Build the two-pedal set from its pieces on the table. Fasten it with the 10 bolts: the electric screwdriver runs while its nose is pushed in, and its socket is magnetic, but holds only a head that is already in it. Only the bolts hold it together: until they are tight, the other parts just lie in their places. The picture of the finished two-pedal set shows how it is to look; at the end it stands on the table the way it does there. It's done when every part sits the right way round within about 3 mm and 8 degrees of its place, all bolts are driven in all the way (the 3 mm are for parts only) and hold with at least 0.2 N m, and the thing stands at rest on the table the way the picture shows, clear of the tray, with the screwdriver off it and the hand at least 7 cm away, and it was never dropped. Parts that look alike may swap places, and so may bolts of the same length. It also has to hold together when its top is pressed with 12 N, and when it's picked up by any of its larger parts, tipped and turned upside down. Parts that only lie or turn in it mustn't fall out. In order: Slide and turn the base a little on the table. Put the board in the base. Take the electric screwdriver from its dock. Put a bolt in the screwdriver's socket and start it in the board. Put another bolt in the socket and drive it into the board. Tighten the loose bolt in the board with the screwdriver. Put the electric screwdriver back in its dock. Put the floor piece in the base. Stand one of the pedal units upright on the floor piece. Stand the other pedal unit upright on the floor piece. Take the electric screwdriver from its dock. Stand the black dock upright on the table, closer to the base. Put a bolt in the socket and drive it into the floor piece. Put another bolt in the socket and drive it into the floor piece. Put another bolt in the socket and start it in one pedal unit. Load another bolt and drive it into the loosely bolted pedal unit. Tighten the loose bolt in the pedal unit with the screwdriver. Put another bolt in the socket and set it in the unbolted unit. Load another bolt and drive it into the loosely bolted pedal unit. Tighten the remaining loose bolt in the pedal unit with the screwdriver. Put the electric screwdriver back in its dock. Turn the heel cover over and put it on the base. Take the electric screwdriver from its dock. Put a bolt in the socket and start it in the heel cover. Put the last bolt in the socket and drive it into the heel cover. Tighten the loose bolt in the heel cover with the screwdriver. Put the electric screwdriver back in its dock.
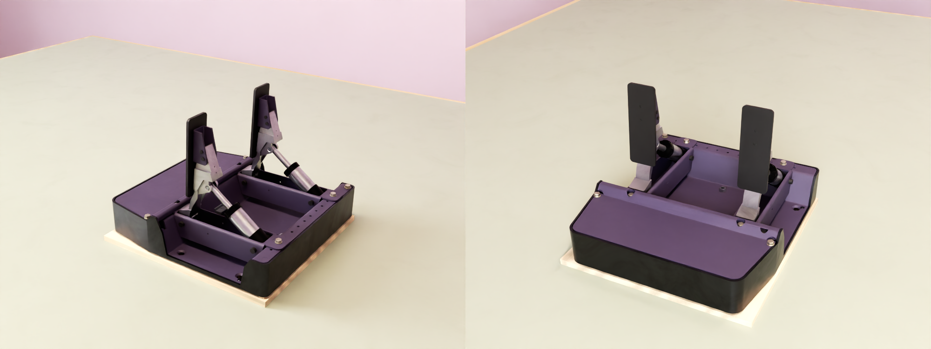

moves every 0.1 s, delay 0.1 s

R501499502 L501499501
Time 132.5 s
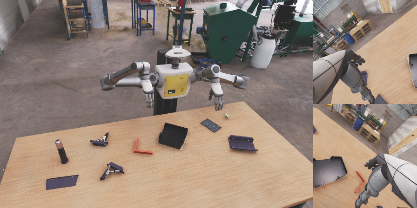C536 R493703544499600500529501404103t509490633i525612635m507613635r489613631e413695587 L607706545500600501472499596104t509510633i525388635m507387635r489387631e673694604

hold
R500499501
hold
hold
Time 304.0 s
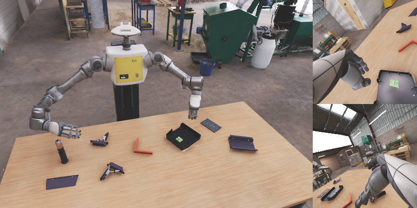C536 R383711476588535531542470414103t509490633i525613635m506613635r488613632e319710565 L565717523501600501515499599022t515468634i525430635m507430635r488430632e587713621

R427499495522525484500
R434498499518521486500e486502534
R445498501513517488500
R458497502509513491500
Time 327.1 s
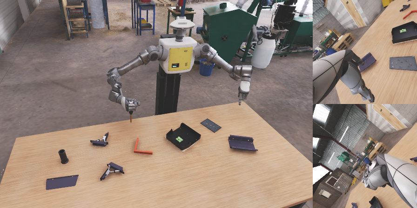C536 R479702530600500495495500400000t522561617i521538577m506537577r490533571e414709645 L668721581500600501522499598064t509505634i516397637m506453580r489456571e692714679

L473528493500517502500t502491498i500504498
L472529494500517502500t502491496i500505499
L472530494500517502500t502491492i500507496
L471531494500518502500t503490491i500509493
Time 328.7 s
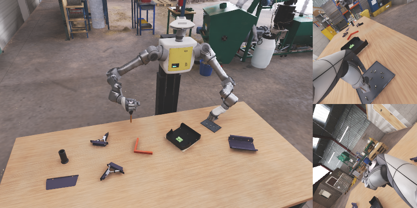C536 R479702530600500495495500400000t522561617i521538577m506537577r490533571e414709645 L622767571497600508592500539006t517466622i519435623m507453580r489456571e670728658

L500500501t501483493i504519490m500500496r500500497
Lt501486495i502512494m500500497r500500497
Lt499503503i498490505m500500502r500500502
Rm500511484
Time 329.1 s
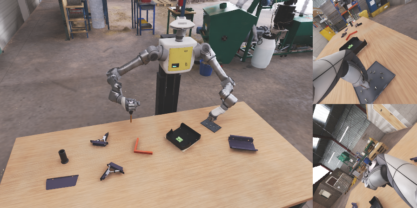C536 R479702530600500495495500400000t522561617i521538577m506537577r490533571e414709645 L622768571497600508592499538000t519458619i521447619m507453576r489456568e670728657

Li498491504r500500503
Lm500500502
hold
hold
hold
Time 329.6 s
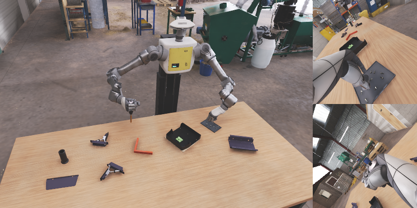C536 R479702530600500495495500400000t522561617i521538577m506537577r490533571e414709645 L622768571497600508592499538000t518462622i519437624m507453580r489456571e670728657

hold
hold
hold
hold
Ri499511482
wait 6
Ri500511483
hold
hold
hold
Rm501511483
hold
hold
hold
L501504501499501501500
L501510501
Ri501511482 L501517502
L501522502500502500500
L501520502
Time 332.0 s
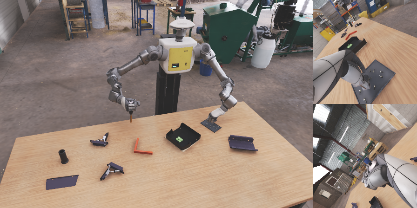C536 R479702530600500495495500400000t522561617i521538577m506537576r490533571e414709645 L622773571497600508593500537000t518462622i519437624m507453580r489456571e669730658

L500512501
Rm500511484 L500505501
hold
hold
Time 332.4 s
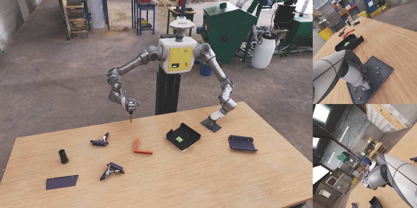C536 R479702530600500495495500400000t522561617i521538577m506537576r490533571e414709645 L622778571497600508593500536000t518462622i519437624m507453580r489456571e668731658

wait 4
Ri500511483 L501500501
L501502501
L501503501
L501504501
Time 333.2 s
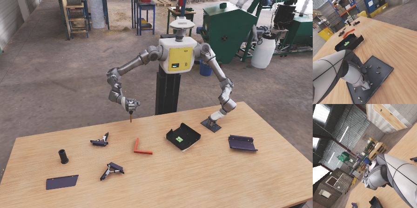C536 R479702530600500495495500400000t522561617i521538577m506537577r490533571e414709645 L622779571497600508593500536000t518462622i519437624m507453580r489456571e668731658

L501504501
hold
hold
L501500501500499500500
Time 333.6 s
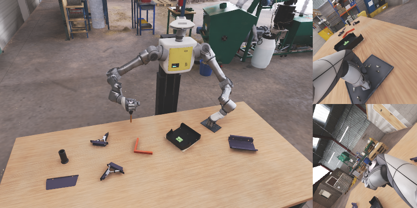C536 R479702530600500495495500400000t522561617i521538577m506537577r490533571e414709645 L622780570497600508593500536000t518462622i519437623m507453580r489456571e667731658

hold
Li500499501
hold
Rr499512484
Rm500511484
hold
Lt500499501i499500501
L500499502t500498500i500502500
Lt501495498i501505498m500500498r500500498
Lt500499500i500501500m500500501r500501500
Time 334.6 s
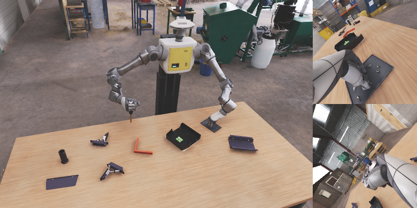C536 R479702530600500495495500400000t522561617i521538577m506537577r490533571e414709645 L622780570497600508593500537000t518461622i519437624m507453580r489456571e667731658

Lt500501501m500500501r500500501
L500500501r500500501
hold
L501499501t500501500i500499501
Lt500499500i500500501
Rr500512485 L501500501
hold
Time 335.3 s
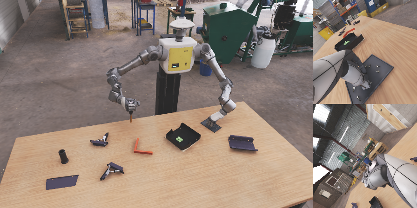C536 R479702530600500495495500400000t522561617i521538577m506537577r490533571e414709645 L622780571497600508593500537000t518460623i519439624m507454580r489457571e667731658

Lt501496500i500504500
Lt501495500i500505500
hold
Lt500497499i500502499
Lt501494497i501505497m500499498r500500498
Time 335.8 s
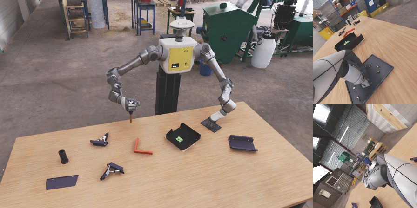C536 R479702530600500495495500400000t522561617i521538577m506537577r490533571e414709645 L622780570497600508593500537000t519456623i519442624m507454580r489457571e667731658

Lt501491496i502508496m500500496r500500497
Lt501492497r500500497
Lt501492497i501507497m500500497r500500497
Lt501492497m500500497r500500497e504496498
